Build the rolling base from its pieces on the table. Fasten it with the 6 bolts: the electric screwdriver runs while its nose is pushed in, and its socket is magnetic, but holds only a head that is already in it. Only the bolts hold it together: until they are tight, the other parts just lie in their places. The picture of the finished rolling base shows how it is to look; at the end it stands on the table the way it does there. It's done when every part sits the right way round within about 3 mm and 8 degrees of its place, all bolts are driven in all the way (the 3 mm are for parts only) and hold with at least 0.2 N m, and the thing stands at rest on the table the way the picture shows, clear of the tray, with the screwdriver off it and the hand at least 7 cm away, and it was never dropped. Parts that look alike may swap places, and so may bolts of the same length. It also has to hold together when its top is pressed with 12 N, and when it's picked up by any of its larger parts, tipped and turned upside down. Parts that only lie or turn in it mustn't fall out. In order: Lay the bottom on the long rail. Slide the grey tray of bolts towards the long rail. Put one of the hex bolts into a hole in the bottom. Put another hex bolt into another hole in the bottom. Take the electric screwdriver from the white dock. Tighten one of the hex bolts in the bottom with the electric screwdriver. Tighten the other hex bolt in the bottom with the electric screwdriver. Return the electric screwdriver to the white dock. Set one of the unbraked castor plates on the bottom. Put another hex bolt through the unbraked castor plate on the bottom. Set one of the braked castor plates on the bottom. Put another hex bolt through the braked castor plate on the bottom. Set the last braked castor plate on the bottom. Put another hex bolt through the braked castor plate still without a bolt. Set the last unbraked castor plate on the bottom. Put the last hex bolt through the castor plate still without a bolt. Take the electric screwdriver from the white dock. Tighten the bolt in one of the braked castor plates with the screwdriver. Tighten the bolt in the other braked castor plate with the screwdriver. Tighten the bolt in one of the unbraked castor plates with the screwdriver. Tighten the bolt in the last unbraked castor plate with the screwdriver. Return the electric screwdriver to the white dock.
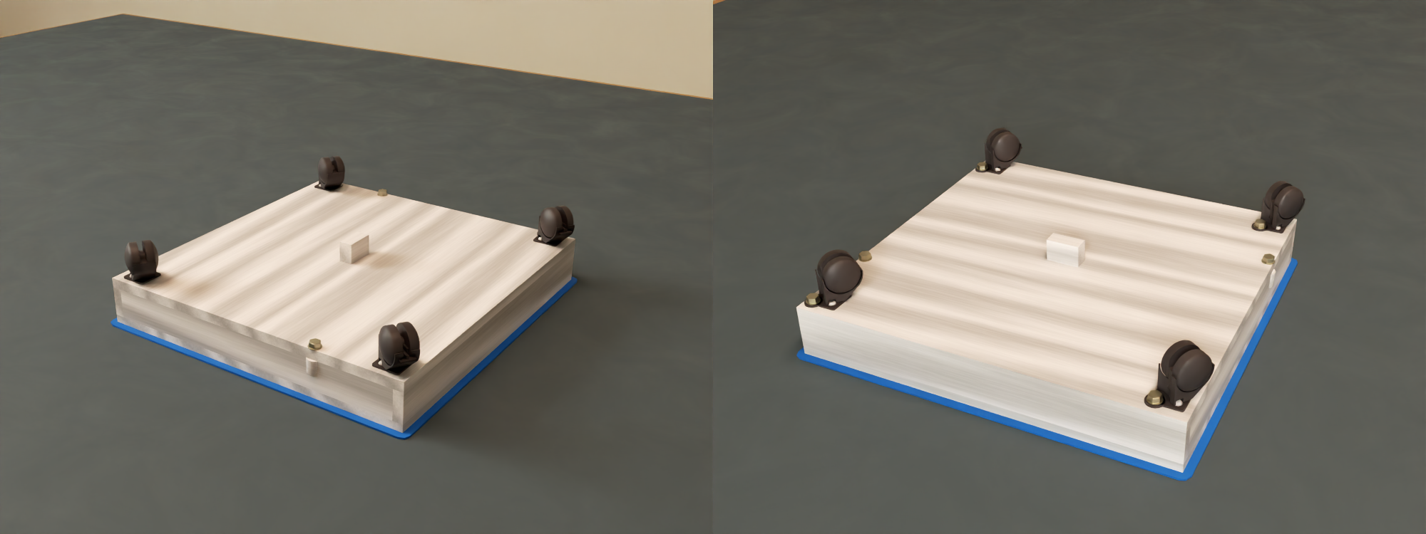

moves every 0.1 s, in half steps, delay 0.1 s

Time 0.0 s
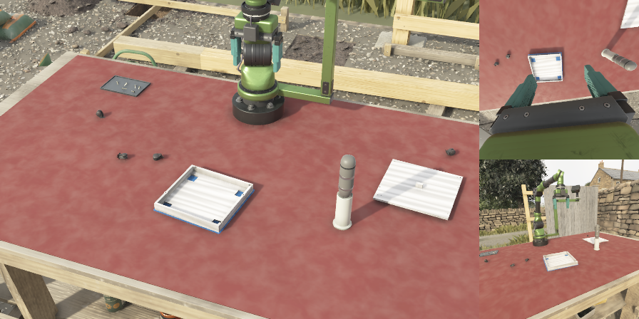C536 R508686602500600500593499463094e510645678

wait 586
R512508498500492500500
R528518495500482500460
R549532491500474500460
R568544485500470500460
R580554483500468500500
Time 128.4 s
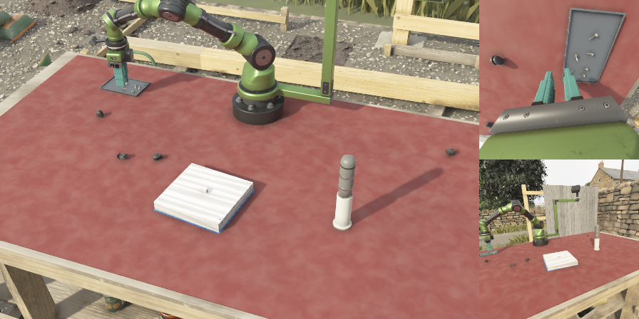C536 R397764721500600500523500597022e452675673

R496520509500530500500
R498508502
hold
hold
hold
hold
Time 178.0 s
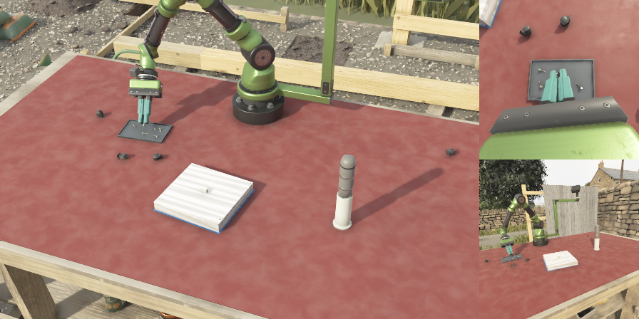C536 R422766663494577436400499509006e466660677

R543486418531472500500
R545490418529472503500
R549492417527474503500
R554494419527476503500
R554496420525476505500
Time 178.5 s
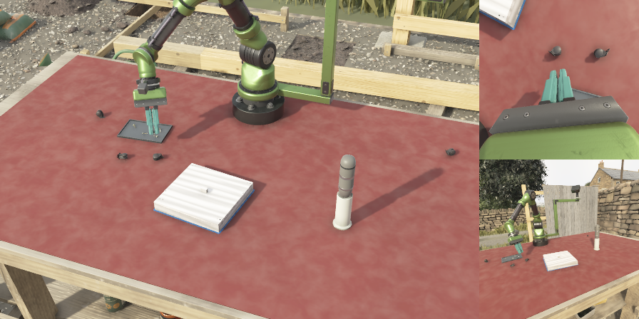C536 R434762640507592461402500483006e484654666

R556496420526474507500e555504457
R559496424526474509500
R561496425526476509500
R563496427525476512500
R566496428525474512500
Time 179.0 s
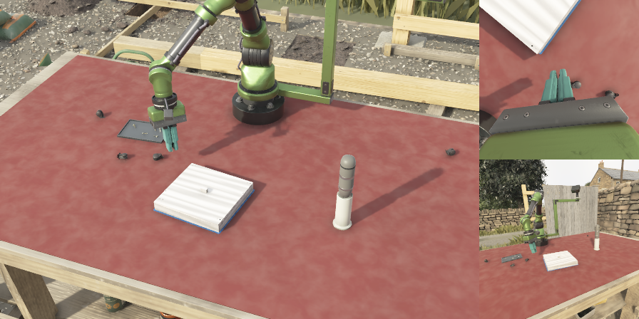C536 R450761618506599487409500460006e499655654

R566496430523474514500
R567498434523474516500
R569500436523474516500
R572498437521474516500
R572498439522474518500
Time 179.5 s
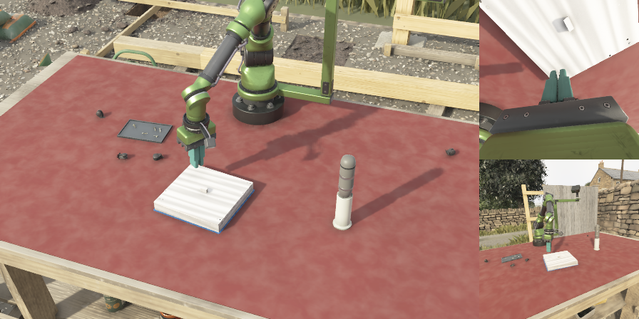C536 R471760597490599513423501436006e518663641

R572500441520474521500
R575504445521472523500
R576506449519472525500
R575512457517472525500
R569520466517472523500
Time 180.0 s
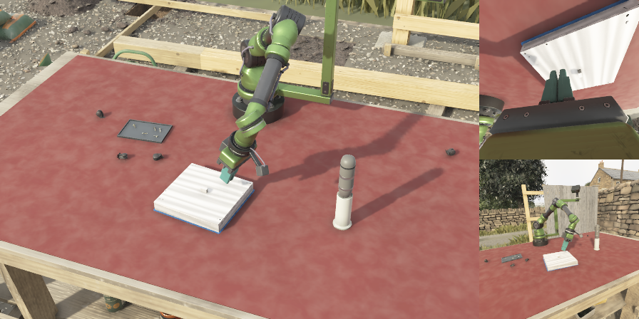C536 R489760583467591525440501420006e531674634

R545524481512478518500
R523524492507486513500
R508514499
hold
hold
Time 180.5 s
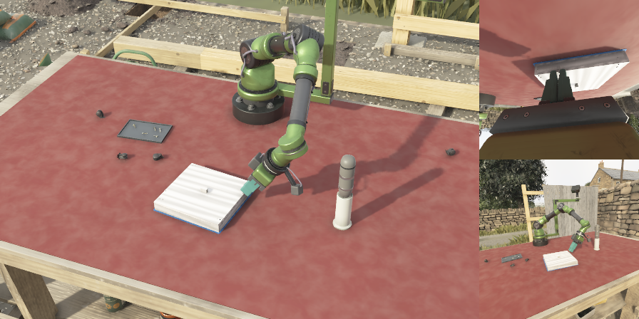C536 R500766578449582527454501411006e542684631

hold
hold
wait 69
R500502500
R500504500500500502500
R500508500
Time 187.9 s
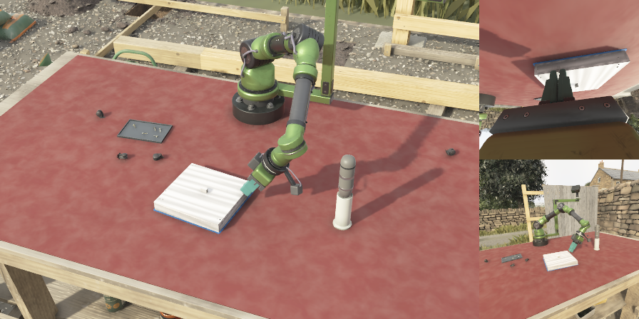C536 R500766578449582527454501411006e542685631

R500508500
R500506500
R500504500
R500504500
R500504502
R500506502
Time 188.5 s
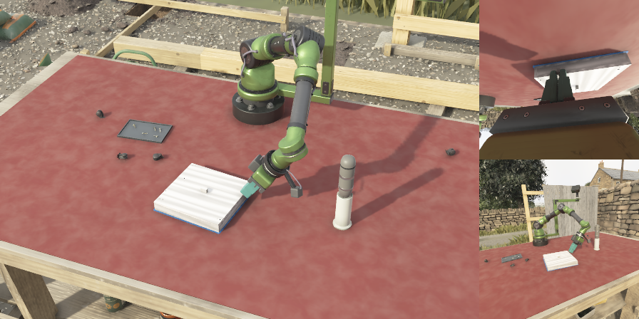C536 R500767578449582527454501411006e542685630

hold
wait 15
R500502502
R500498502
hold
R502498500
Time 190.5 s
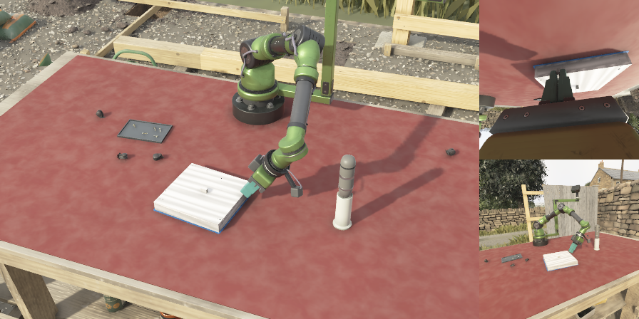C536 R500767578449582527454501411006e542685631

R502500500
R502502500
R500504500
hold
R500504500
hold
